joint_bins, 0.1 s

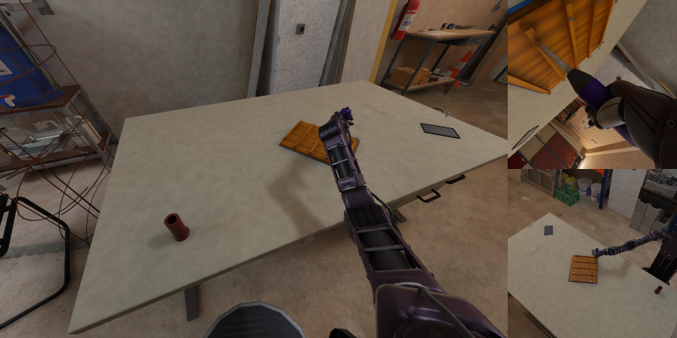R joints 48 26 -15 73 -20 -60 -46, 672 -419 162, 23 -96 -17, 94 26 -20, 0, tips 13 44 99, 19 47 102, 4 30 99, -10 41 102, -22 38 90. Torso joints 550. Base. Head -5 45. Camera 131 -9 513, 70 -6 -71, -9 -100 0

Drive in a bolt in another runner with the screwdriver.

128 128 128 128 128 128 128 0 128 128 128 128 128 128 128 128 128 128 128 128 128 128 128 128 128 128 128 128 128
